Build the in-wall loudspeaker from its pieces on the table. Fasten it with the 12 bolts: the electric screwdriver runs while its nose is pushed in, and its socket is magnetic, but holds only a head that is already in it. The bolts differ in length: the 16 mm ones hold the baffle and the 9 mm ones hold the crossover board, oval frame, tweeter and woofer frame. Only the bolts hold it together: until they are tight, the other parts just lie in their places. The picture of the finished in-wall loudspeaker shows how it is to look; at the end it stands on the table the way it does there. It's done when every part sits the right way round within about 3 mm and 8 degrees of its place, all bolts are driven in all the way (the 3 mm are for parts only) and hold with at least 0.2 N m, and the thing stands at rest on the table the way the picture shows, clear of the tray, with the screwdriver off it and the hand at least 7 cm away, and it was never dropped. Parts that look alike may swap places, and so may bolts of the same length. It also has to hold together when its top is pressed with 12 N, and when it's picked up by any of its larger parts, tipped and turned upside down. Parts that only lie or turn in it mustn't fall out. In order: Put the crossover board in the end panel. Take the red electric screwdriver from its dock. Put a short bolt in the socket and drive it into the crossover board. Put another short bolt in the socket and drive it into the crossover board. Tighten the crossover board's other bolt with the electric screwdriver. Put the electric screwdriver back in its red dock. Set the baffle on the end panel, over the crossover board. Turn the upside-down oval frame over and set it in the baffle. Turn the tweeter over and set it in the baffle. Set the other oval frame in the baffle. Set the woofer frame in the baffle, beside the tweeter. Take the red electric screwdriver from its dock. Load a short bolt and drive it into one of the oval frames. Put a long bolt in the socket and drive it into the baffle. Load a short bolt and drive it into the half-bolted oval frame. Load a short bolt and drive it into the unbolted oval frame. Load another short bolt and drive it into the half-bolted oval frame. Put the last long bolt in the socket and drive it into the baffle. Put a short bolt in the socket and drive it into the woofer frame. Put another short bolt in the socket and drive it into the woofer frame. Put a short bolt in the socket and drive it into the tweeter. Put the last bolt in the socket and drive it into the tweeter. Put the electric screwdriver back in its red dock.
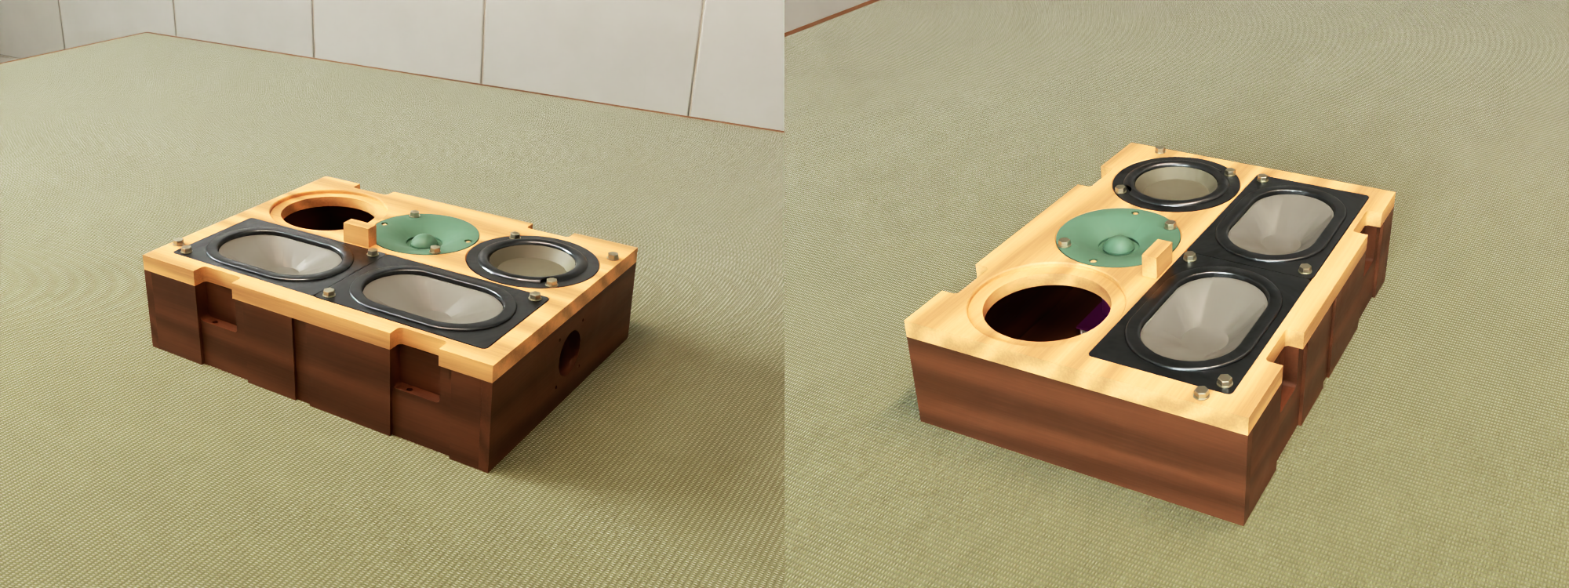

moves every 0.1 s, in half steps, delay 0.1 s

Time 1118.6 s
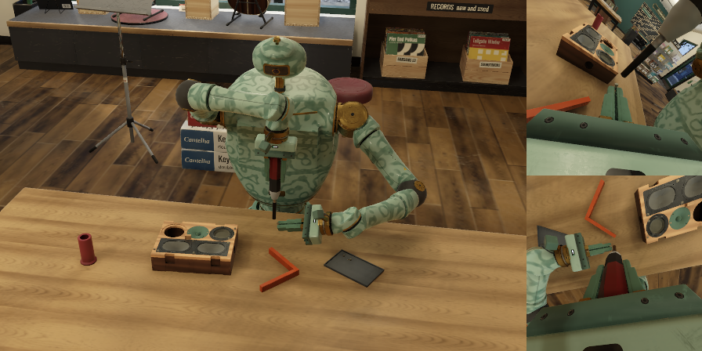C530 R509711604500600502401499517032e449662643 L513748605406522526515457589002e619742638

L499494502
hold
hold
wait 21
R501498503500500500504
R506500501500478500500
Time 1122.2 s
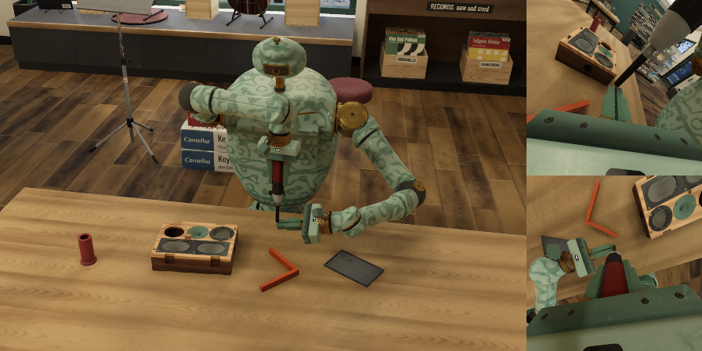C530 R511713604501600502408500540032e451663642 L512748605406521526516459590002e619742638

R499500502498542499500 L500498500475500505500
R501500503498482499500 L500498500470500505500
R502500501498424499500 L501496498468500506500
R502500501498390499500 L499498497468500506500
R502500501498380499500 L499498497470500507500
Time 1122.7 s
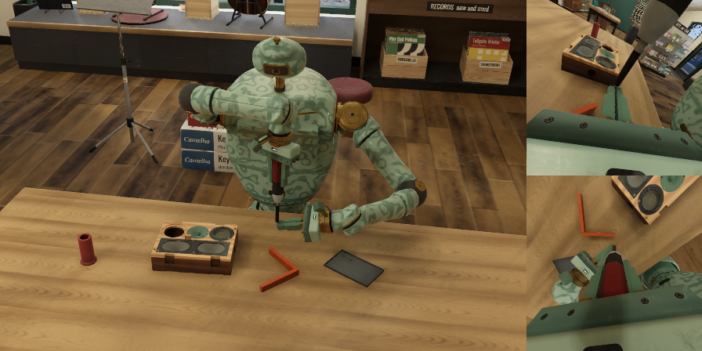C530 R511714604501600502416500554032e451663642 L513748605405524521517480597002e620742639

R502498501498378499500 L498496499477500506500
R502498501499378497500 L497496501487500504500
R502498501499410497500 L497496501495500502500
R502500501499456497500
R504500502499518497500
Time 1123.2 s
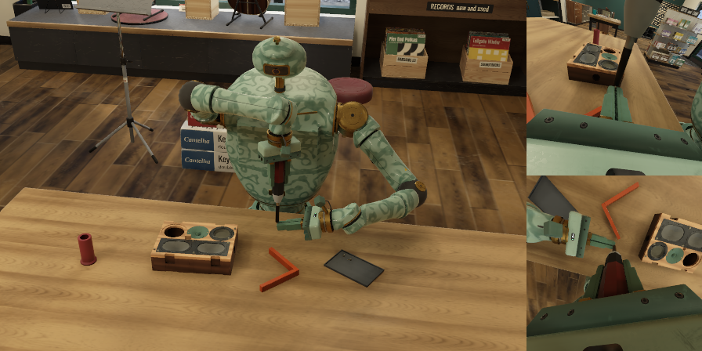C530 R511714603498600502411499455032e451662642 L512748604404524517517498599002e620743641

R502500501499576497500
R502498501499612497500 L499496502
R500498500499622497500
R501500503498622499500
R501500503498622499500e496512494
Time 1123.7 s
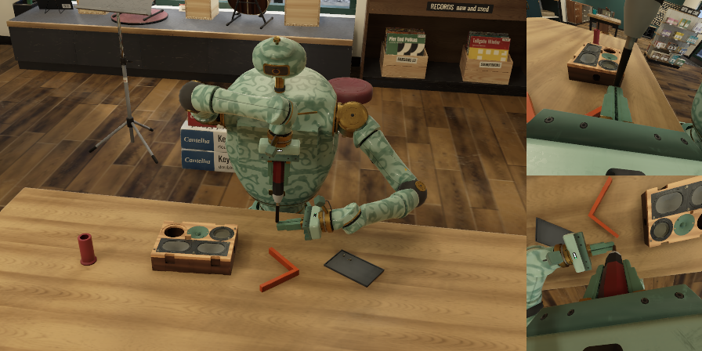C530 R511714604500600502402499519032e452663642 L512748604404524517517498599002e620743641

R501500503498592499500
R500500500499544497500
hold
hold
hold
